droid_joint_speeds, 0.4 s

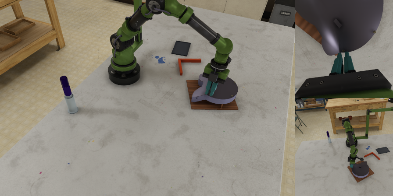R joints 15 35 23 91 -44 71 92, 459 -25 94, -2 -15 -99, 100 -8 -1, 10. Camera 542 -841 811, -31 64 -70, 90 44 1

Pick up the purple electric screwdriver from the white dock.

[0.28, -0.41, 0.11, 0.21, 0.15, 0.19, -0.20, 0.40]
